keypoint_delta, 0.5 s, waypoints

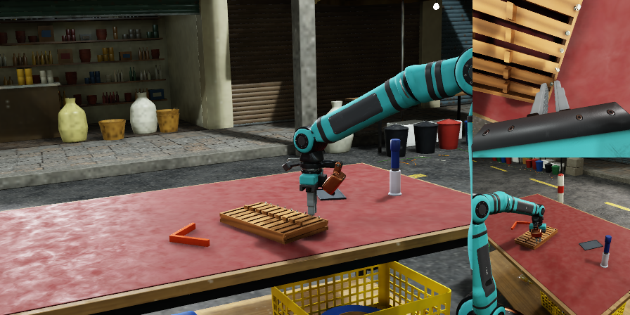R 213 480 1603, 0 100 0, 39 0 92, 13. Base. Camera 532, -1 19 98, 100 5 0

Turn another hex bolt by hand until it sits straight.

R490498502548499514476499501 B500500500
